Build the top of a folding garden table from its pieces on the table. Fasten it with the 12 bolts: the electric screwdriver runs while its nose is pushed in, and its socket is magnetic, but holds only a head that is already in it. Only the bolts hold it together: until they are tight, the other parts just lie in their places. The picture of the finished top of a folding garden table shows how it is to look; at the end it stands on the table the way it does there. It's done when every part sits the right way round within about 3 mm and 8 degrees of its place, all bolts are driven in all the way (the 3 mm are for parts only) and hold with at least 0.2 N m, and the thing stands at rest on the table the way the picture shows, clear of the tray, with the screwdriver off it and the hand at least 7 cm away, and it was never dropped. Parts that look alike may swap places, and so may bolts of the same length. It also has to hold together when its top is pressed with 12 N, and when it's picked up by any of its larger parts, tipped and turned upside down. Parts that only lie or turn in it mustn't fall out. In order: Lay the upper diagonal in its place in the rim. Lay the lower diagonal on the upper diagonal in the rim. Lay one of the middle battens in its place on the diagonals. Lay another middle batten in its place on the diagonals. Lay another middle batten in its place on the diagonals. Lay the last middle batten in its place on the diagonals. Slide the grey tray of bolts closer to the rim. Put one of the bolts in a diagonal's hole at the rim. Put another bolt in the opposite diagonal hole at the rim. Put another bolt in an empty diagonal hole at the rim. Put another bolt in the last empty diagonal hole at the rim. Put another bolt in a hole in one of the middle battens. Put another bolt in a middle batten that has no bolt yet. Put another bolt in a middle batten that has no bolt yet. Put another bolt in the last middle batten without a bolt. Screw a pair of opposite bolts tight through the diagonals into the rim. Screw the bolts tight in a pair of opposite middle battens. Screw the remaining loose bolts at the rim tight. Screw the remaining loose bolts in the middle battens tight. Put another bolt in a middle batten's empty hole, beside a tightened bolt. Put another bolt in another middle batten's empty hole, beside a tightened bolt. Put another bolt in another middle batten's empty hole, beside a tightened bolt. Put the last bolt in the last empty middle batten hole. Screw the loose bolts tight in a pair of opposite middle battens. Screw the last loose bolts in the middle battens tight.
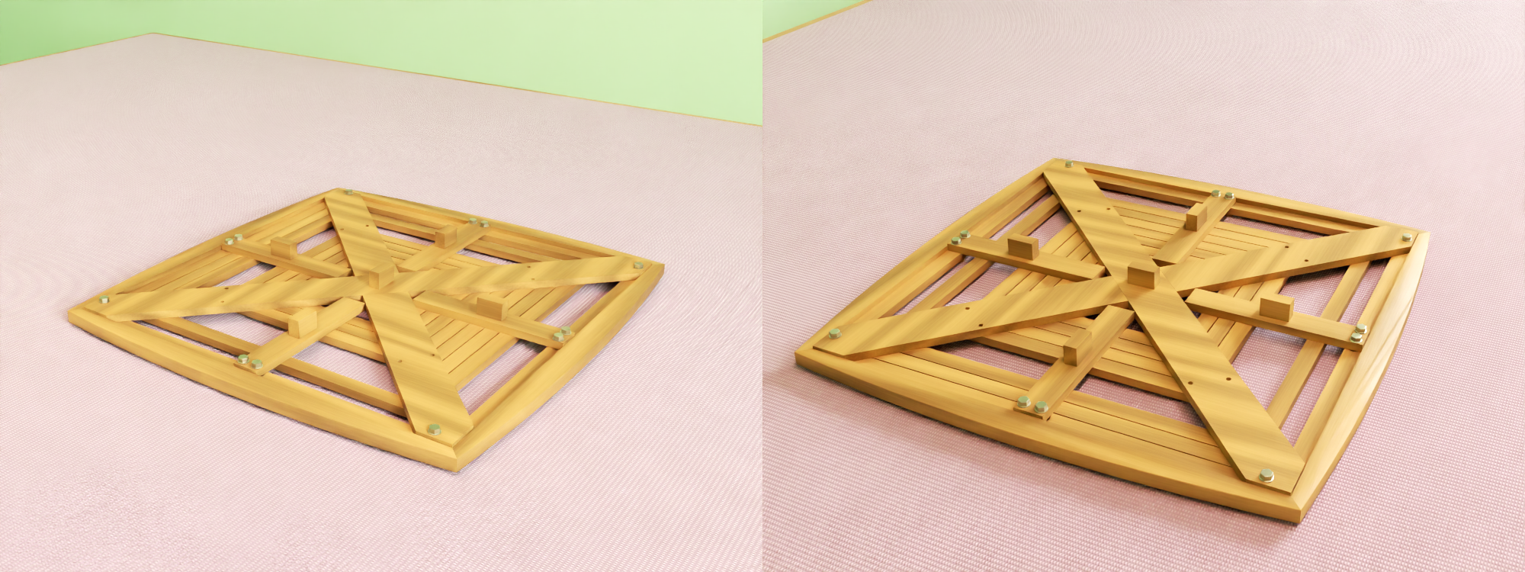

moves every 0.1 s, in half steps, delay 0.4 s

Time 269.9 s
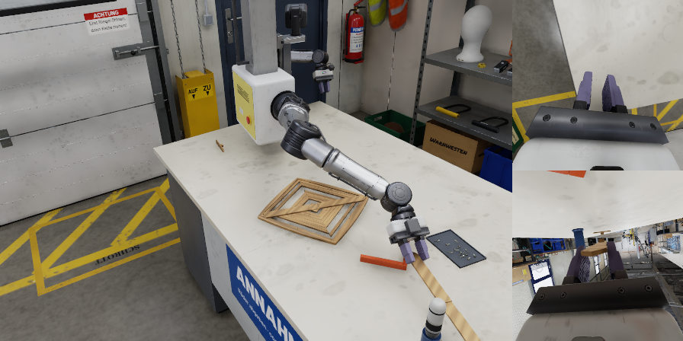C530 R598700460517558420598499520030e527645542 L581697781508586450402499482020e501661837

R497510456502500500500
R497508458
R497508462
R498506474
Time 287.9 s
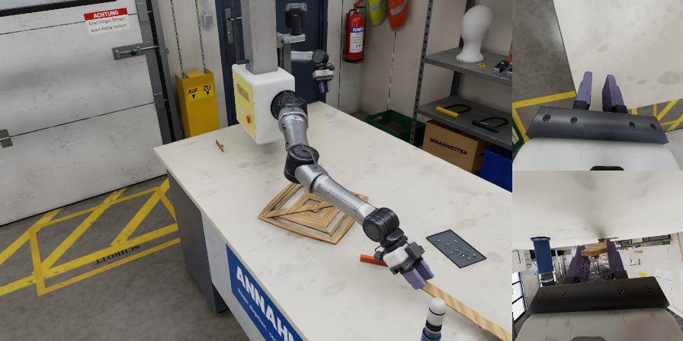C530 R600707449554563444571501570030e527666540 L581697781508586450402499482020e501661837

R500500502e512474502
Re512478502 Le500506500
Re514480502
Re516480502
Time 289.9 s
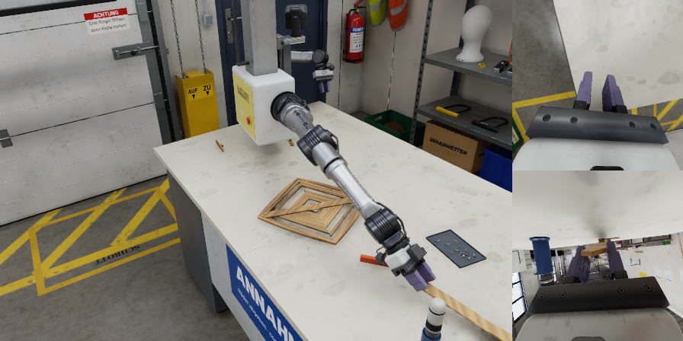C530 R601707447554563445571501570030e542653542 L581697781508586450402499482020e501661837

R516500514500484500500
R518500518500480500500
R516500520500480500500
R518500520500480500500
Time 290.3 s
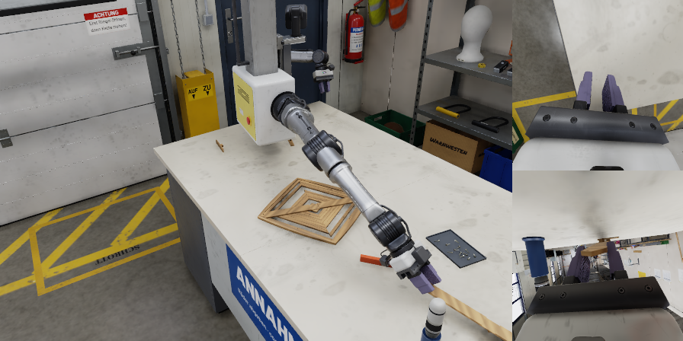C530 R603707446556563446570500572030e544656542 L581697781508586450402499482020e501661837

R516500518500480498500
R514500520500478498500
R512498518500478500500
R510498516500480500500
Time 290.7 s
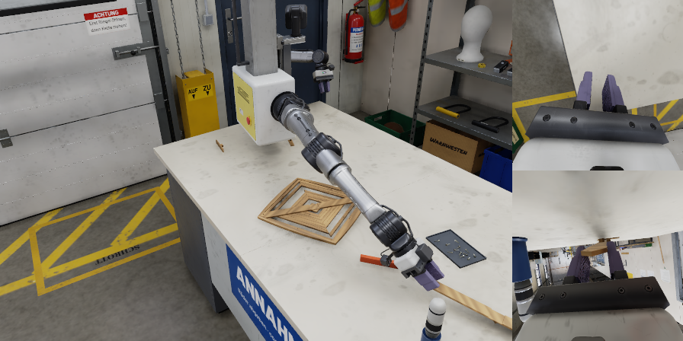C530 R607707450562563454559500580030e543657542 L581697781508586450402499482020e501661837

R512500518500480500500
R510500518500480500500
R510500518500480500500
R510500518500478500500
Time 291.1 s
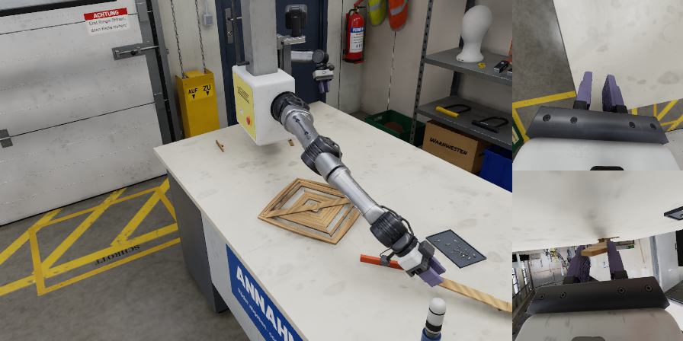C530 R610707454569563465545500589030e543660542 L581697781508586450402499482020e501661837

R508500518500478500500
R506500518500480498500
R506502518500480500500
R504500518500482500500e536526511
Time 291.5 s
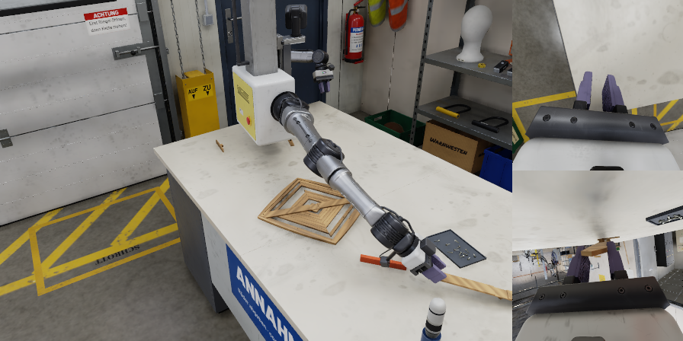C530 R613707458573563476531500595030e545663542 L581697781508586450402499482020e501661837

R506498516500484500500e534524511 Le500502500
R504502516500486500500
R502500512500488500500
R498498506
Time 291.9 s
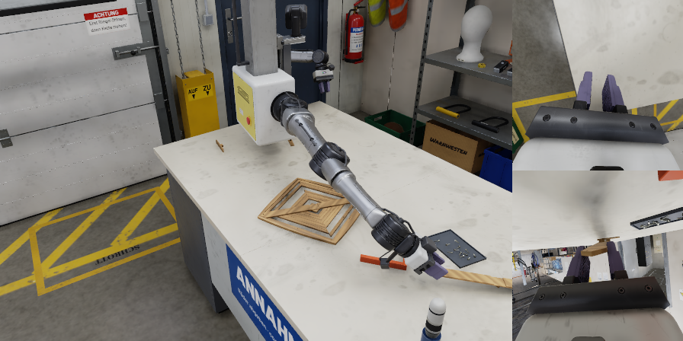C530 R614707462576563488515500599030e551667543 L581697781508586450402499482020e501661837

hold
hold
hold
hold
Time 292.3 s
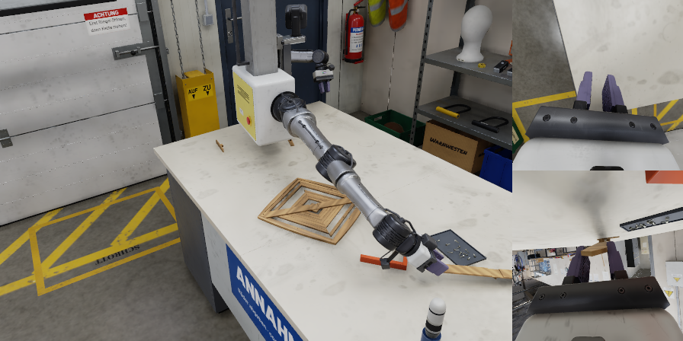C530 R615707465577563496504501600030e555671544 L581697781508586450402499482020e501662837

R500500500
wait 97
R498506502e486492496
R498506504e466478489
R498500508500498498500
R496496512
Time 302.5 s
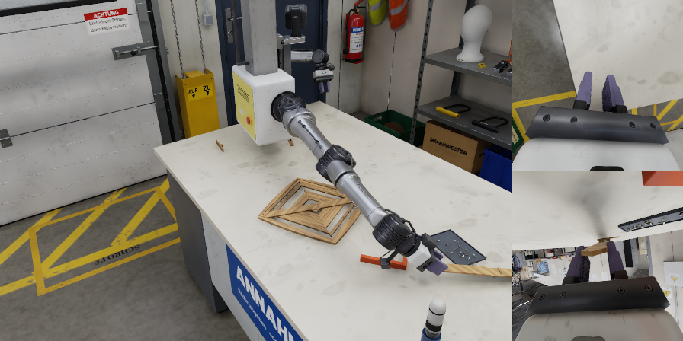C530 R615707465577563496504500600030e555671544 L581697781508586450402499482020e501662837

R498494520500496498500e446460489
R498496530500494498500
R496500534500494498500
R495500538500494498500
